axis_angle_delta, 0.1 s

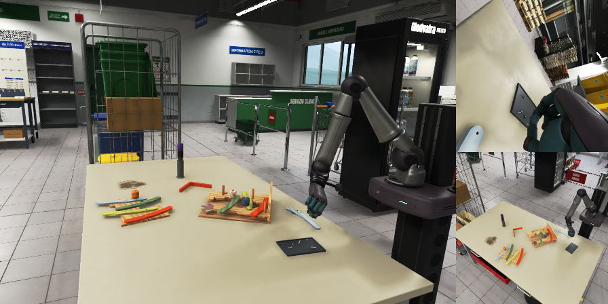R 449 -72 63, 52 2 -85, 26 95 18, 0, tips 18 41 105, 19 54 107, 7 45 65, -10 42 58, -22 41 53. Base. Camera 1190 863 573, -37 -90 -22, -93 38 3

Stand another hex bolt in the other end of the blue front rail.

position: -1.5 -0.6 -0.7; rotation: -0.30 -0.44 0.85 11.9; thumb: 0.1 0.3 -0.1; index: 0.1 -0.3 -0.2; middle: 0.0 0.0 0.0; ring: 0.0 0.0 -0.1; little: 0.0 0.0 0.0
base: 0.0 0.0 0.0
